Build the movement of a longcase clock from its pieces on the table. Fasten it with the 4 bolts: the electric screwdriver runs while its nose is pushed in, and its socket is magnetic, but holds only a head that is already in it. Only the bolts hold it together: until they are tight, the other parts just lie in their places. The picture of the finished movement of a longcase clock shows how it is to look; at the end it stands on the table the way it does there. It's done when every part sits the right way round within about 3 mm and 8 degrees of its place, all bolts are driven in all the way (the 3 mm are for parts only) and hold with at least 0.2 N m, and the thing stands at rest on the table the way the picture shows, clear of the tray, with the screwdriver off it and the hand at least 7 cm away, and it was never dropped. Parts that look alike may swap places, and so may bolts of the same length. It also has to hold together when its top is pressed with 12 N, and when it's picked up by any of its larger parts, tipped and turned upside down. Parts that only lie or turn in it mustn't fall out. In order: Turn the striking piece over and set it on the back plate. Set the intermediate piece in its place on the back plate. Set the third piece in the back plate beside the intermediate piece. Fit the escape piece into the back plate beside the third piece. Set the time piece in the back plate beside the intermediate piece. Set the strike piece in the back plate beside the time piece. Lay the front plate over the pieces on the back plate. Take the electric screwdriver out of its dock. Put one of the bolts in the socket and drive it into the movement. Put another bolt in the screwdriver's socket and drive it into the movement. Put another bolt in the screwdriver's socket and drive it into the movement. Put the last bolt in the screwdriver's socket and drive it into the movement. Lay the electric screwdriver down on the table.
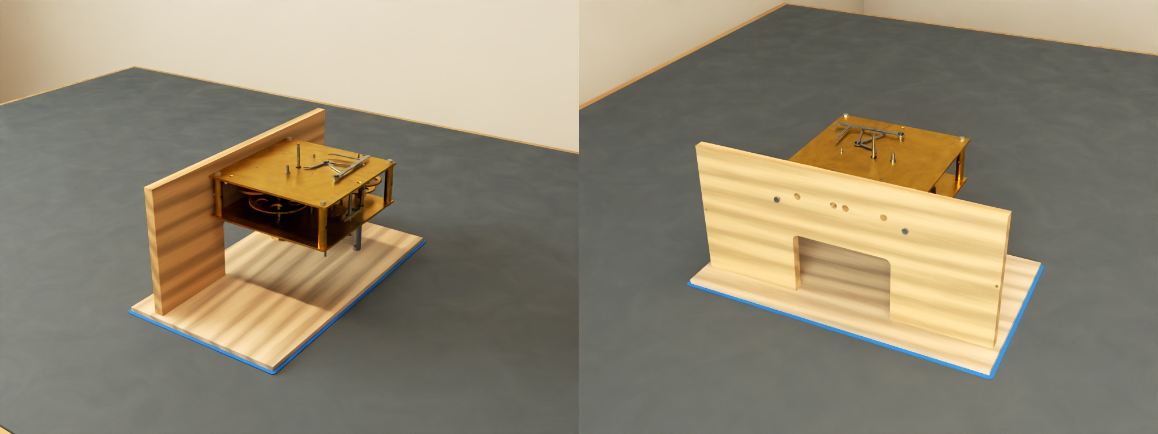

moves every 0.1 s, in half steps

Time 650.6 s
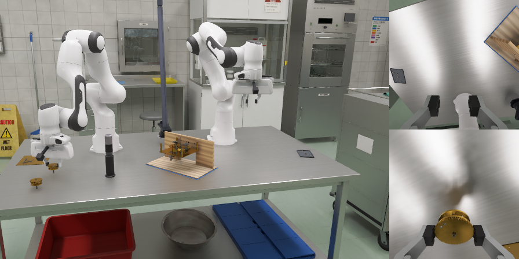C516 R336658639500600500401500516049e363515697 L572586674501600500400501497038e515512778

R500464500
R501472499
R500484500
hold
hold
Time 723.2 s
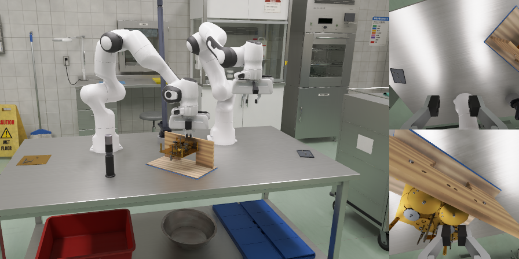C516 R495632676500600500600500494009e404515712 L572586674501600500400501497038e515512778

hold
hold
hold
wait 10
R500502500
R499508499
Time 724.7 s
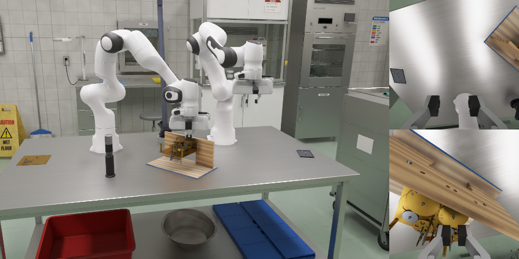C516 R496632676499600499600501494009e405515711 L572586674501600500400501497038e515512778

R499514499
R499516499
R500516500
R499516499501500499500
R499514499
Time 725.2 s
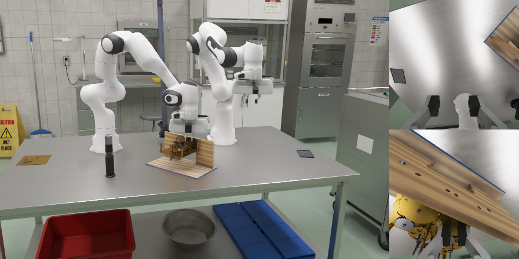C516 R495636676499600500600501494009e406516710 L572586674501600500400501497038e515512778

R499508499
hold
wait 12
R500502500
hold
hold
